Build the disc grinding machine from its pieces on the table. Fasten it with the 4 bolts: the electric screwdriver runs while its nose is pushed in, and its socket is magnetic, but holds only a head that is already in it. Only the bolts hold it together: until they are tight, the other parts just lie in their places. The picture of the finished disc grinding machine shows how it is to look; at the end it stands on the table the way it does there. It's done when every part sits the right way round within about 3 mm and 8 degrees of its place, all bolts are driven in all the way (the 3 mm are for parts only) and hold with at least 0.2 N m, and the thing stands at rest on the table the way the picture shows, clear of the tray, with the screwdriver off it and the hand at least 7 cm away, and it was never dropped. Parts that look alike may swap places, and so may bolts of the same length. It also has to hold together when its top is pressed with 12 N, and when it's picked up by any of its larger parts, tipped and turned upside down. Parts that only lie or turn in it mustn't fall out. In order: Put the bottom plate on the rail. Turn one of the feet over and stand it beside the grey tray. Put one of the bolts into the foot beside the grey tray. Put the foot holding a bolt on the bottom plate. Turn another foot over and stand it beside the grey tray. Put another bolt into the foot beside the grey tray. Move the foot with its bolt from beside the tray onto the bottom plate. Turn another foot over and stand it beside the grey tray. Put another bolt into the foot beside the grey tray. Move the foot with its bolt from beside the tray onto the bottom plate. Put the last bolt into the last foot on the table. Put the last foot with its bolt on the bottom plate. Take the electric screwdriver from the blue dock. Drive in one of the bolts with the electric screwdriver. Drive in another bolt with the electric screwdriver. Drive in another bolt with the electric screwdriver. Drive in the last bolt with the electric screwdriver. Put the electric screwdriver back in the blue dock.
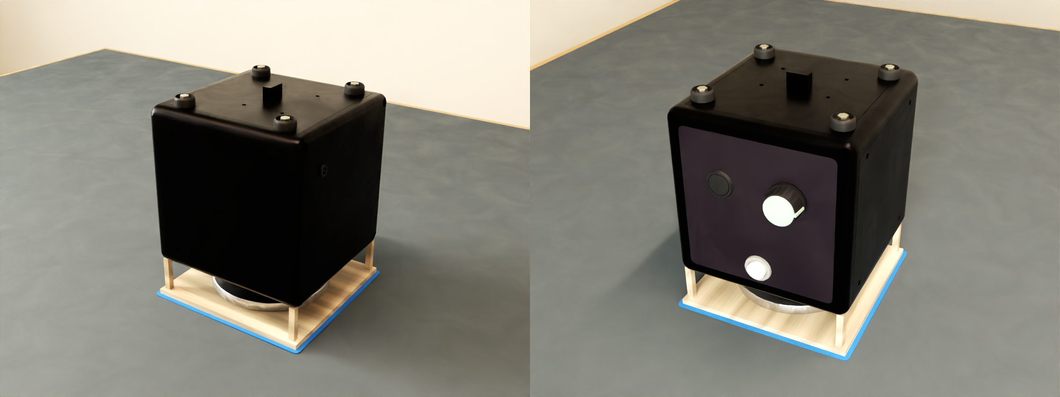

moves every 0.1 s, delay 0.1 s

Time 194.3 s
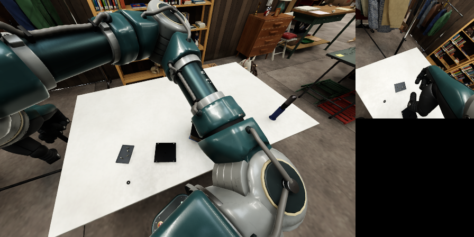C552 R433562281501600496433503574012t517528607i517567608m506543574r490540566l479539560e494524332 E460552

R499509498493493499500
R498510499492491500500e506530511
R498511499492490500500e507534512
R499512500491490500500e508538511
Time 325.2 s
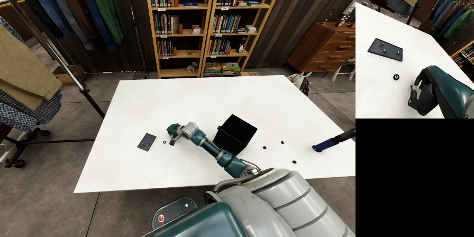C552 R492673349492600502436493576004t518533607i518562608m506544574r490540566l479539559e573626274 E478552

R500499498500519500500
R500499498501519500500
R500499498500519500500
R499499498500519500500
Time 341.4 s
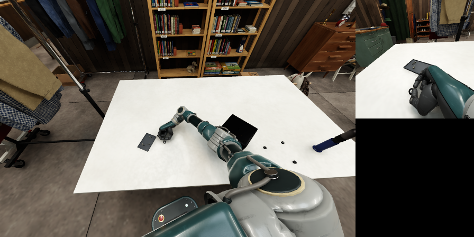C552 R479674343488574434401494511000t517537606i519553608m507544569r490541561l478539556e548613309 E478552

R500498496513501498500
R500498495517501498500
R499498495518501498500
R499498495518501499500
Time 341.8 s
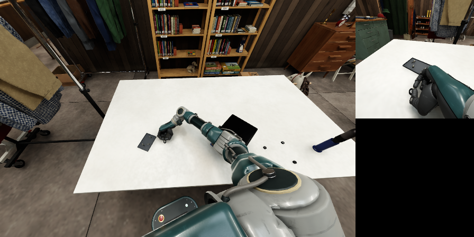C552 R479674343490585448401495511000t517537606i519553608m507544569r490541561l478539556e556615306 E478552

R499498495518501499500
R499498494518501498500e522497492
R499499495516501498500
R499500496513501499500
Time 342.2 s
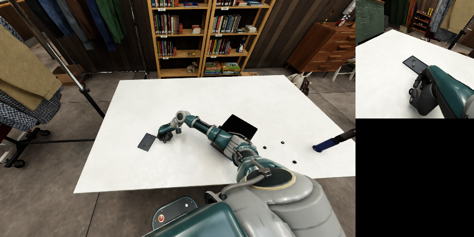C552 R479674342491596472401494511000t517537606i519553608m507544569r490541561l478539556e566615301 E478552

R499500496509501499500
R499499497506501500500
R499499498504500500500
hold
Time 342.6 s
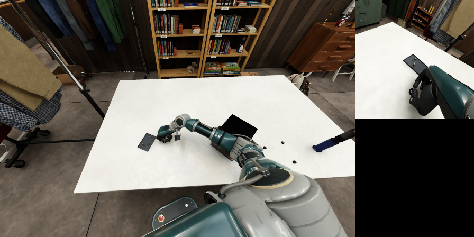C552 R479674342492599486401494511000t517537606i519553608m507544569r490541561l478539556e570615299 E478552

hold
R500500499
hold
hold
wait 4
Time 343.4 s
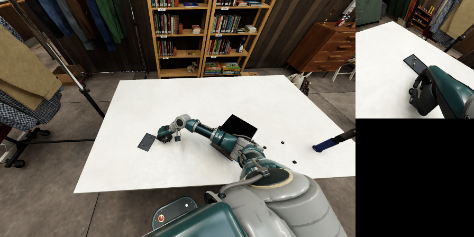C552 R479674342492599488401494511000t517537606i519553608m507544569r490541561l478539556e570615299 E478552

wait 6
R500500499t500501500i500499500
Rt500499500i500501500
hold
Rt500498500i500502500
Rt500497500i500503500
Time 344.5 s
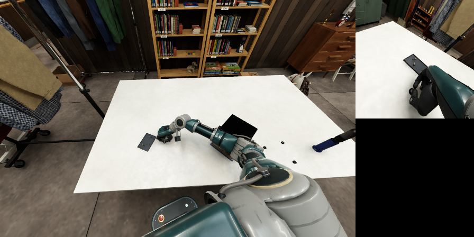C552 R479674342492599488401494511000t517536606i519554608m507544569r490541561l478539556e570615299 E478552

Rt500496500i499505500
Rt500491501i498511500m500500503r500500502l500500502
Rm500500504
Rt500496500m500499503
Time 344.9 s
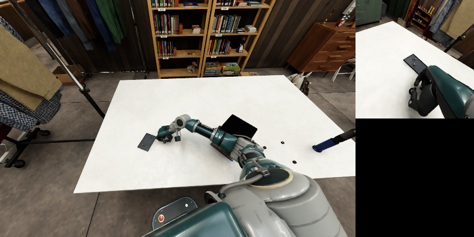C552 R479674342492599488401494511008t517529606i518562608m507543571r490541562l478539557e570615299 E478552

Rt501499500m499500502r500500502l500500502
R499501499
R499504498499500499500l501500501
R499505498m500500501r500499502l501500501
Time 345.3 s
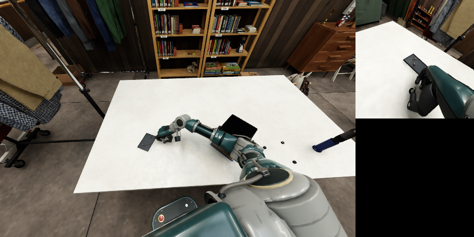C552 R479675342492599488401494511012t517527607i517566608m506543573r490541564l478539559e570615299 E478552

R499503499r500499501
R500501499r500499501
hold
hold
hold
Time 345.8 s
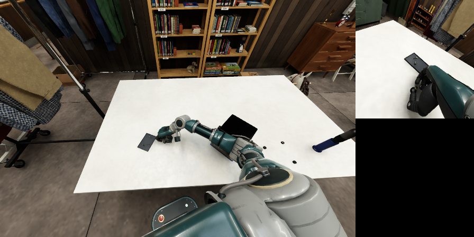C552 R479676341493599487401495511013t518527607i517567608m506543574r490540566l479539560e569615299 E478552

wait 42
R500501499
R500503499
R500504499
R500504499
hold
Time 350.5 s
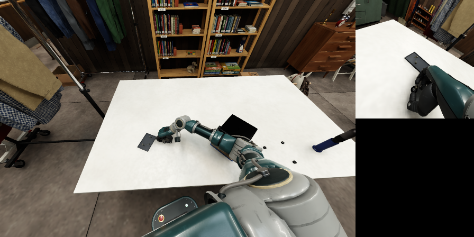C552 R479678342493599487401495511013t518527607i517567608m506543574r490540566l479539560e569615298 E478552

R499501498
Rt500502500i500497500
Rt500505500i501494500
hold
Rt500504500i501494499
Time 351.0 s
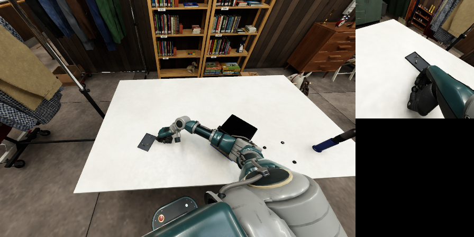C552 R479678341493599487401495511008t517529606i518563608m506543574r490540566l479539560e569616298 E478552

Ri501494500
Rt500499500i500499500
Rt500498499i500499499m500500499r500500499l500500499
Rt500499499m500500498r500500498l500500498
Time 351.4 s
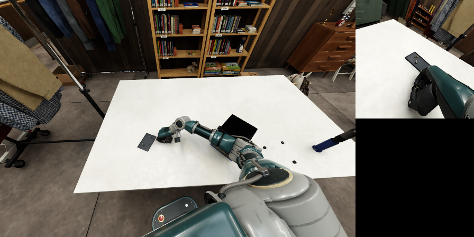C552 R479678341493599487401495511005t517531607i518560609m506543574r490540566l479539560e569616298 E478552

Rt500502500i500497499
Rt500502500m500500498r500500498l500500498
hold
hold
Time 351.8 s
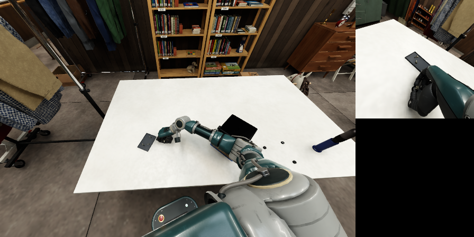C552 R479678341493599487401495511005t517531607i518559608m506543572r490540564l479539558e569616298 E478552

Rm500500499r500501499
R500497499
R500493499
R499490499
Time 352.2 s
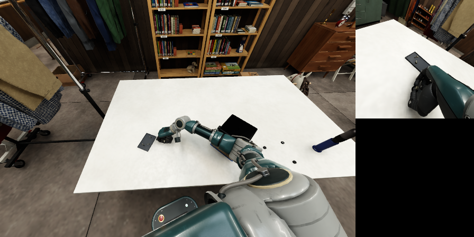C552 R479678341493599487401495511005t517531607i518559609m506543571r490541563l479539557e569616298 E478552

R499490499
R499492499
R500495499
R500497499
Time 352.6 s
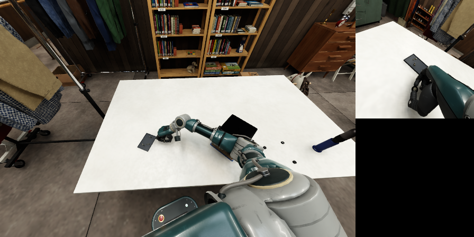C552 R479674341493599487401495511005t517531607i518559609m506543571r490541563l479539557e570615299 E478552

hold
hold
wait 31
R504495500
R510488501500499500500
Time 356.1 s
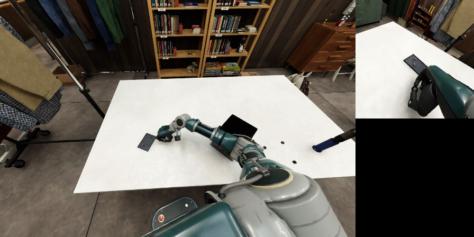C552 R479674341493599487401495511005t517531607i518559609m506543571r490541563l479539557e570614299 E478552

R515484501500498500500
R517483501500497500500
R519483502500497500500
R519482503500498500500
